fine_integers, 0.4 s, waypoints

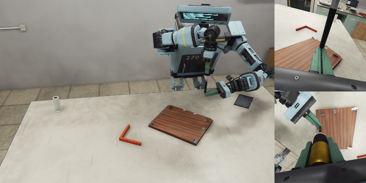R 554 -95 350, 0 1 -100, 87 -50 -1, 35. L 554 -84 189, -1 -97 -24, -100 1 0, 1. Base. Camera 1791 -573 995, -85 6 -52, 8 100 -3
55434,-9543,34968,-27143,-15643,-74,3475,55353,-8400,18934,13760,-13871,10803,121,0,0,0

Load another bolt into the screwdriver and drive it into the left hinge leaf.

55381,-9485,35163,-27149,-15689,-134,2476,55359,-8445,19007,13795,-14052,10739,46,9,-20,-1
